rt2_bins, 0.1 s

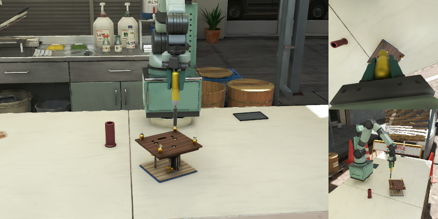R 404 -29 289, 1 -1 -100, 33 94 0, 34. Camera 1838 -210 707, -94 9 -33, 9 100 1

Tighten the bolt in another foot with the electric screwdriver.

0 128 128 127 128 128 128 255
